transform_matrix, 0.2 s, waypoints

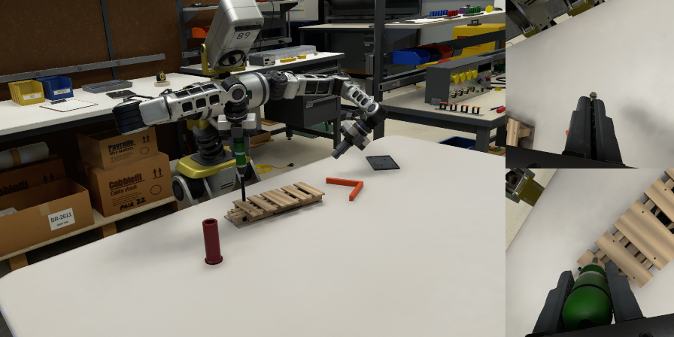R 298 -149 960, -19 18 -97, 68 74 0, 31. L 293 291 838, -46 -54 -71, 22 71 -67, 2. Base. Camera 1396 -961 1398, -74 58 -34, 63 77 -7
right matrix: -0.711 0.677 -0.190 0.298 0.653 0.736 0.176 -0.149 0.259 0.001 -0.966 0.960; gripper: 0.031
left matrix: -0.862 0.220 -0.456 0.293 0.463 0.706 -0.536 0.291 0.204 -0.674 -0.710 0.838; gripper: 0.002
base: 0.000 0.000 0.000

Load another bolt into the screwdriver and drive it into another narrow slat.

right matrix: -0.713 0.676 -0.186 0.299 0.654 0.736 0.174 -0.149 0.254 0.002 -0.967 0.955; gripper: 0.021
left matrix: -0.863 0.067 -0.501 0.293 0.375 0.749 -0.546 0.275 0.339 -0.659 -0.672 0.840; gripper: 0.000
